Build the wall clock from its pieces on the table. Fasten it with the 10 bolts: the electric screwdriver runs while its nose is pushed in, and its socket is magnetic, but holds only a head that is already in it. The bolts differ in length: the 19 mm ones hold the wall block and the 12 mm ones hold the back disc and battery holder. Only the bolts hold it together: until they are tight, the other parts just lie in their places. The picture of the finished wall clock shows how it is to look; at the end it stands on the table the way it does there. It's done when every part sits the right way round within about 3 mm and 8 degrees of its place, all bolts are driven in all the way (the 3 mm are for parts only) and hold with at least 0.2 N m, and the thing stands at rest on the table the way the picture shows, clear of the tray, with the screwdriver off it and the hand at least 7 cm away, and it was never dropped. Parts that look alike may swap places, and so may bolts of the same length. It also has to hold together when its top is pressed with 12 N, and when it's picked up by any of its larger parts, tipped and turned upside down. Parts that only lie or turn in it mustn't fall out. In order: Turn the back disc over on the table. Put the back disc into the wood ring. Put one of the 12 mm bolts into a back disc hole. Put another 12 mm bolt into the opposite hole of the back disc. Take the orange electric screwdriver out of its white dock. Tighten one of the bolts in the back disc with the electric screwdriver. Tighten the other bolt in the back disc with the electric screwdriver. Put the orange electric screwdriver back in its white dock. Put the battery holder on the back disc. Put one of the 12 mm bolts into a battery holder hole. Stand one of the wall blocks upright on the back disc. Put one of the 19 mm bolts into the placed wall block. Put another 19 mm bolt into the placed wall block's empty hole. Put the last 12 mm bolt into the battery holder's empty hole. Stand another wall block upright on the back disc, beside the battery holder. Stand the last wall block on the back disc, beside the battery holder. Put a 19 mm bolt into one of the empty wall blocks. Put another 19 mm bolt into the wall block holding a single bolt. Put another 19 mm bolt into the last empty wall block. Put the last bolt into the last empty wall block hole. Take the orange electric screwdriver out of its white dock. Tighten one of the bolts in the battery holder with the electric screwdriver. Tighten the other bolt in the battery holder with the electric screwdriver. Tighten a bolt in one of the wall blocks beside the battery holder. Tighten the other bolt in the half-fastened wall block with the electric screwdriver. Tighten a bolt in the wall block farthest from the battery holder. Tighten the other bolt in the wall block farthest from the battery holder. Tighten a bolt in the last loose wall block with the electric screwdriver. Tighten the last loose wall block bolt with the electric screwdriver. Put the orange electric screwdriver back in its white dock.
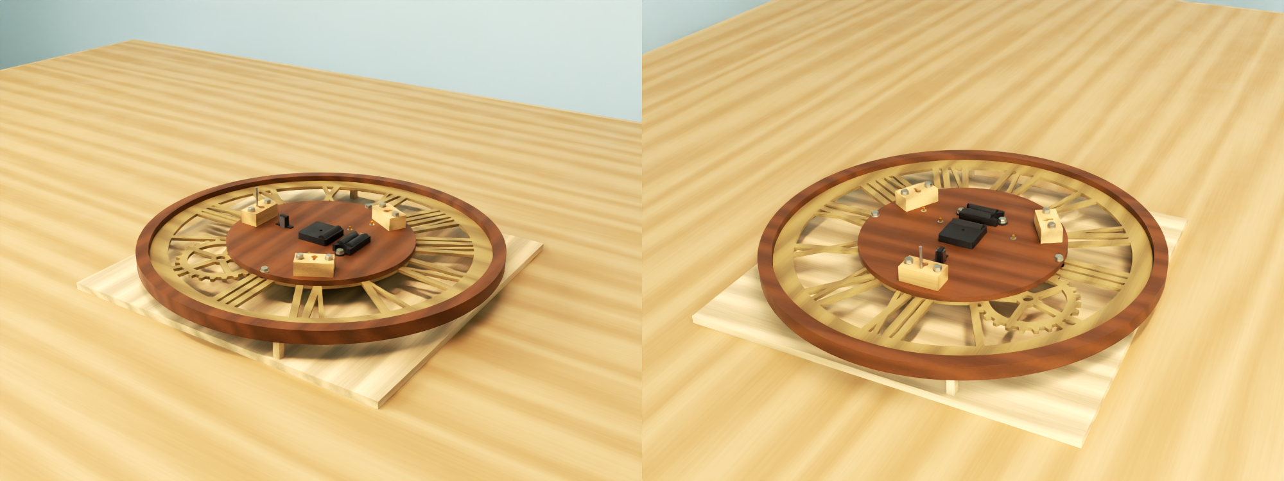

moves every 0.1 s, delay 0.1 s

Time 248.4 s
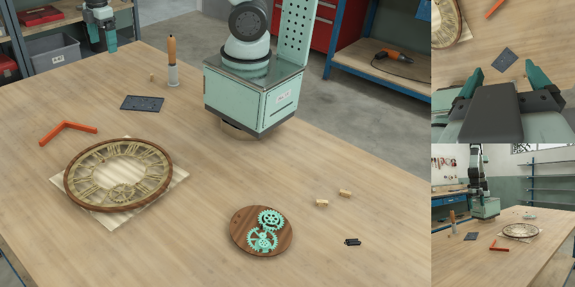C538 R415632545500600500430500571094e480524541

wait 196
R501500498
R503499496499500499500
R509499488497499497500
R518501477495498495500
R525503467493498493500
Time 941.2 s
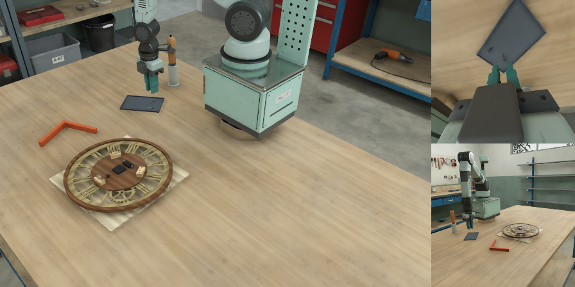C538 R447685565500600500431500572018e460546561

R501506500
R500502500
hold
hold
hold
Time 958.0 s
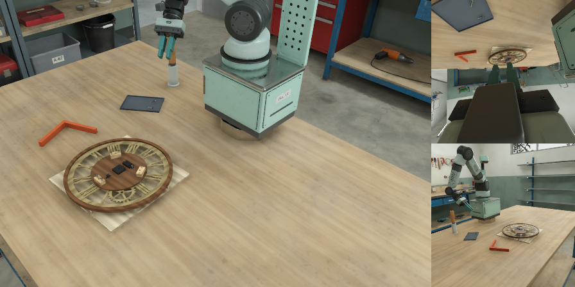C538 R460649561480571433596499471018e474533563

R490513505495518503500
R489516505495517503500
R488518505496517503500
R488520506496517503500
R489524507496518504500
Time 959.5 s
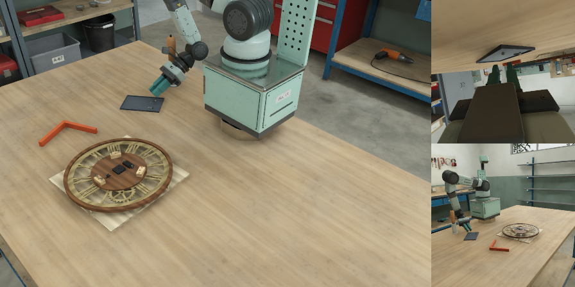C538 R446688567430554453556500417018e461579595

R500500500
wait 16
R500501500500500500503
R500503499500501500500
R501506498
R502509497500502500496
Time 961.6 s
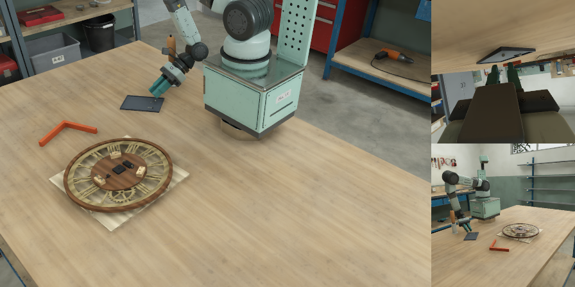C538 R446689567430555454555500416021e461580595

R501510497500502500500
R501509498
R500506499
R500504499
R500502500
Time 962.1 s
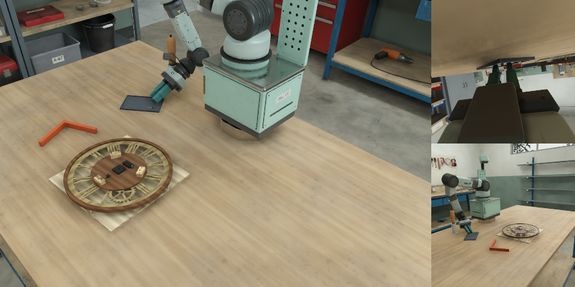C538 R447694566429555455554500416017e460585596

hold
hold
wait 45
R500500500500500500483
hold
hold
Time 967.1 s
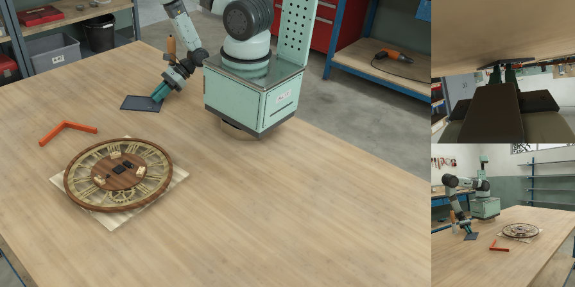C538 R447694566429555455554500416007e460585596

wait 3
R500499500
R499495498
R498491496500499499500
R494487489501497497500
R489485481503494496500
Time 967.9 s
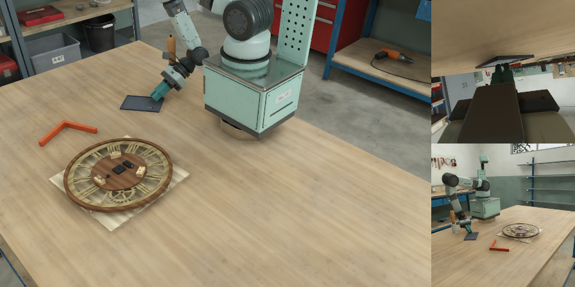C538 R447692565430555455554500416006e460583595

R485486471505492493500
R482488465506490492500
R480490460507488491500
R481492460508488491500
R482493459509488491500
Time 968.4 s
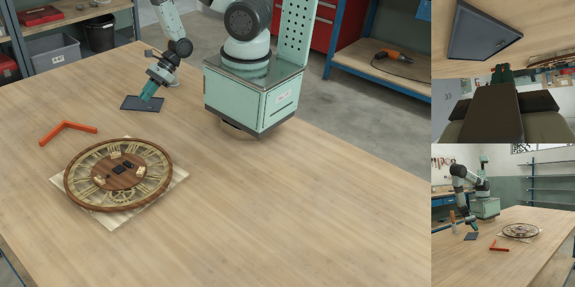C538 R439685549445567450567500426006e453566574

R483495460509487492500
R485496460509487492500
R487496461510487492500
R490495463510487493500
R491495463510487494500
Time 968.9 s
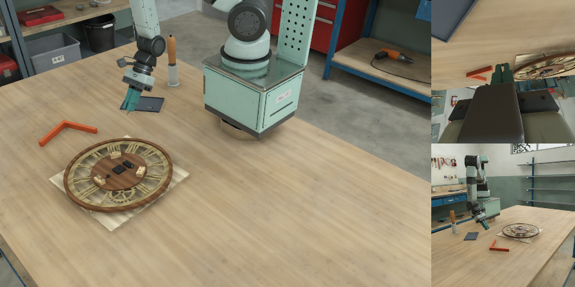C538 R430682527468583453583500444006e452552547

R493496464511488494500
R495497465511488494500
R496496465511487495500
R496495466511487496500
R498495468512488496500
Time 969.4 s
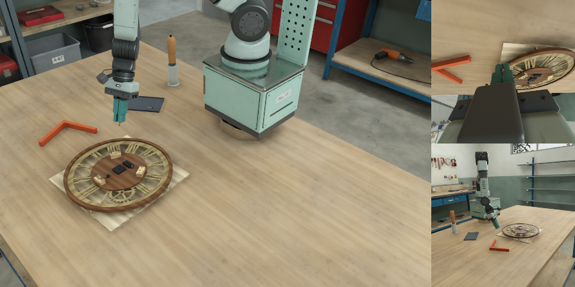C538 R427680507488593466594500465006e456546530

R501497469512488496500
R504497469512487497500
R506497470513487498500
R507497471513488498500
R508497473512488499500
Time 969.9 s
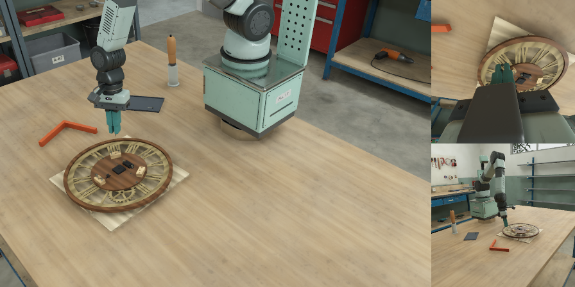C538 R428678490498599486599500489006e467547497

R510497472512487500500
R510497471513487500500
R512498473513488500500
R513499474512488501500
R514499474512487502500
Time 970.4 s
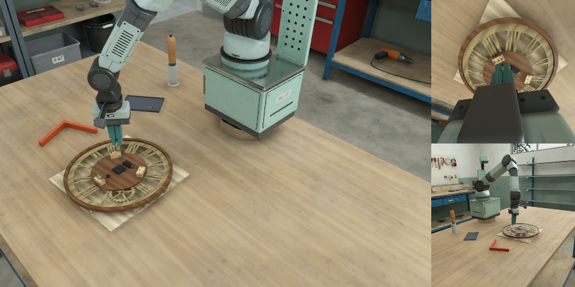C538 R434676475499600510599500512006e485553472

R516498475512487503500
R518499476512488503500
R519501476512488504500
R520504476511488504500
R520507478510489504500
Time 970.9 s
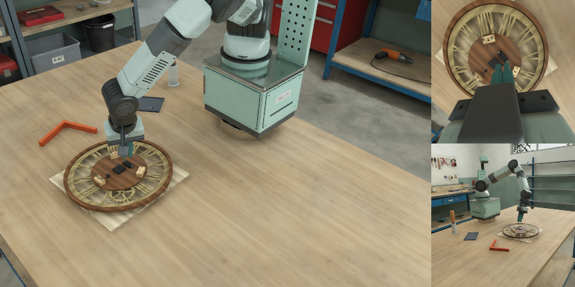C538 R444675461488595530594500535006e507562457

R517511483508491503500
R512514488505494502500
R506511495502497501500
R502506499
R501503500
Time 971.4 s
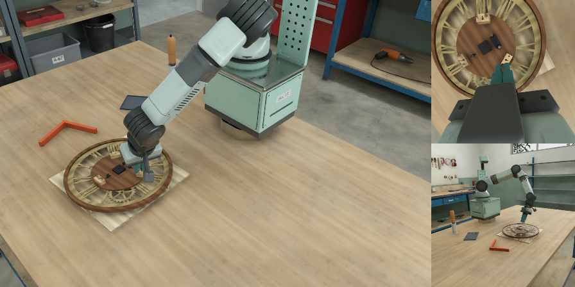C538 R452681453479589540588500548006e519572451

hold
hold
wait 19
R500502500
R500503500
R500504501
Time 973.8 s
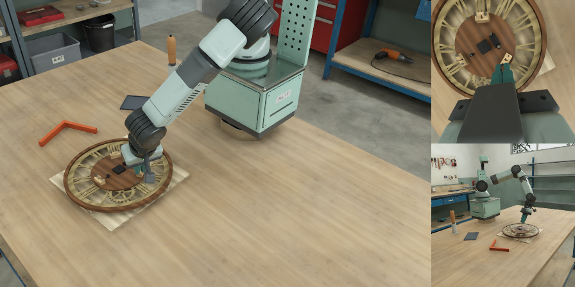C538 R452682453479589539588500548006e519572450

R500505500
R501505500
R501503500
R501502501
R500503501
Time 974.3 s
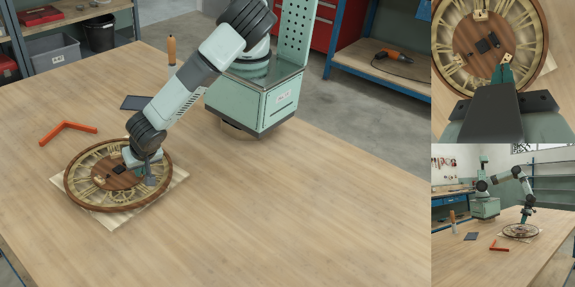C538 R452684453478589539588500548006e519574450

hold
hold
hold
hold
hold
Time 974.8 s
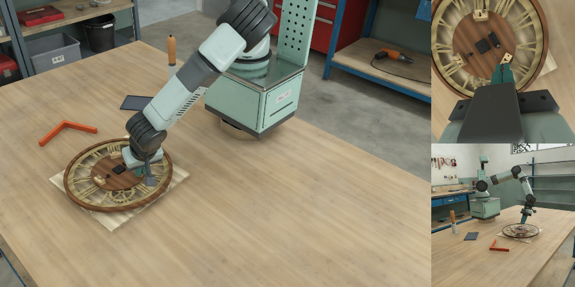C538 R452684453478589539588500548006e519574450

hold
hold
hold
hold
hold
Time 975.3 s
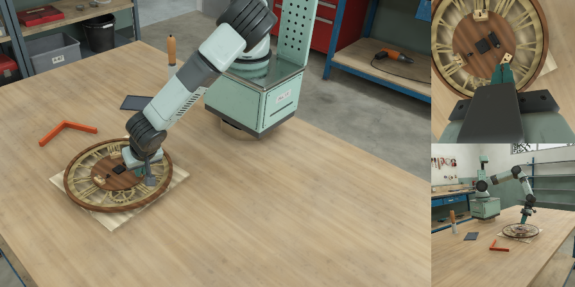C538 R452684453478589539588500548006e519574450

hold
hold
hold
hold
hold
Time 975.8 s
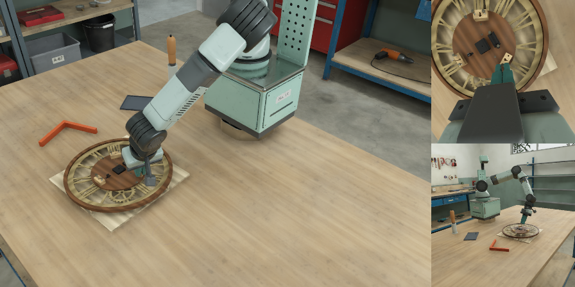C538 R452684453478589539588500548006e519574450

hold
R500502501
R500500500
R501499500
hold
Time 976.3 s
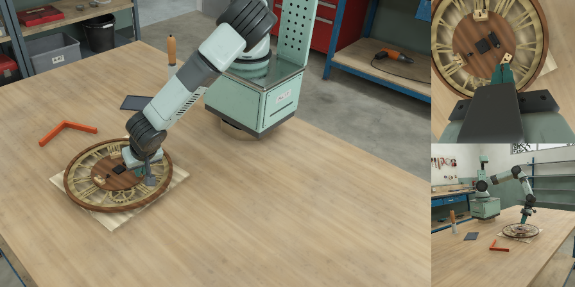C538 R452684453478589539588500548006e519574450

hold
R500501500
R500502500
R500502500
hold
